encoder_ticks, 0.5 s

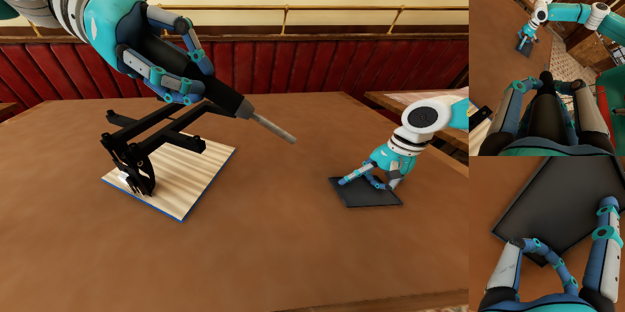R joints 62 39 -91 57 -91 55 -165, 522 -310 763, 0 0 -100, 96 28 0, 0, tips 0 -6 111, 91 0 113, 0 5 110, -86 0 116. L joints 43 66 -51 123 -63 38 -50, 363 107 1059, 0 -89 -45, 0 -45 89, 22, tips 0 17 122, 17 0 123, 0 -18 122, -17 0 123. Torso joints 523. Base. Head 12 42. Camera 158 18 1123, 73 16 -67, 21 -98 0
2750,2496,1007,2699,1016,2679,169,0,0,-6,111,91,0,113,0,5,110,-86,0,116,2535,2802,1467,3447,1326,2482,1475,22,0,17,122,17,0,123,0,-18,122,-17,0,123,523,0,0,2048,2185,2526

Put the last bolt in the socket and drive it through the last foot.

2763,2524,1008,2749,1014,2688,198,0,0,1,105,85,0,117,0,-6,101,-81,0,119,2534,2803,1468,3448,1327,2482,1475,7,1,-12,101,-25,-3,85,2,22,88,23,-3,88,523,0,0,2048,2187,2525
